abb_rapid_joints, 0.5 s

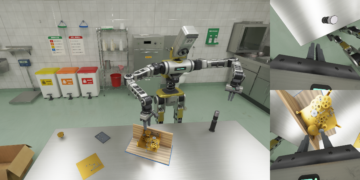R joints 72 70 -82 86 85 -78 -24, 457 -430 955, 5 3 -100, 64 -76 1, 41. L joints 109 61 -111 105 98 -84 -9, 430 298 1055, -1 -1 -100, -77 -64 1, 7. Torso joints 490. Base. Camera 1222 -718 1650, -87 22 -44, 25 97 0
T_ROB_R: MoveAbsJ [72.2,69.8,-81.8,85.7,85.1,-77.7,-24.4], vmax, fine, tool0;
T_ROB_R: g_MoveTo 41.1;
T_ROB_L: MoveAbsJ [109.4,61.2,-110.7,104.6,98.5,-84.2,-8.9], vmax, fine, tool0;
T_ROB_L: g_MoveTo 6.6;
Set_torso [490.0];
Set_base [0.0,0.0,0.0];

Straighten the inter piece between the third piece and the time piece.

T_ROB_R: MoveAbsJ [66.8,73.7,-80.1,85.5,87.4,-67.0,-71.2], vmax, fine, tool0;
T_ROB_R: g_MoveTo 38.1;
T_ROB_L: g_MoveTo 8.3;
